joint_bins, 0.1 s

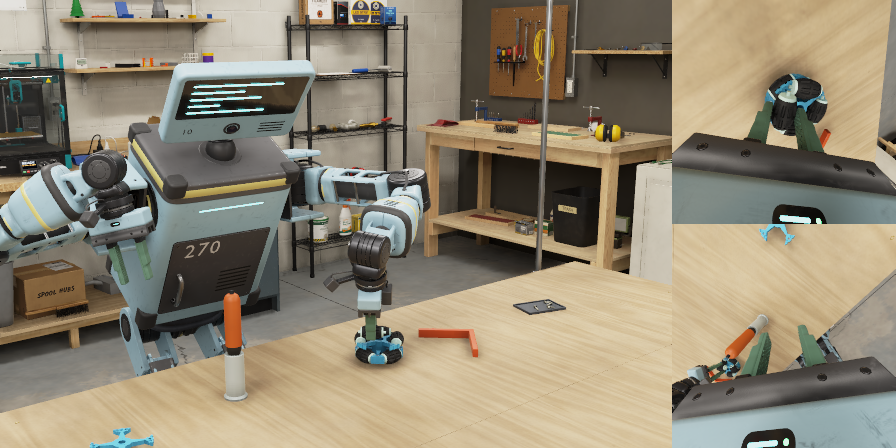R joints 99 75 -38 127 -76 106 97, 392 -337 272, 16 15 -97, -67 -71 -22, 39. L joints 124 23 -104 86 -79 95 -71, 504 149 87, -24 22 -95, -69 64 33, 32. Torso joints 365. Base. Camera 1826 -922 707, -78 58 -22, 60 80 -1

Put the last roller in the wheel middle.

128 128 128 128 128 128 128 90 127 128 127 126 127 128 125 0 128 128 128 128
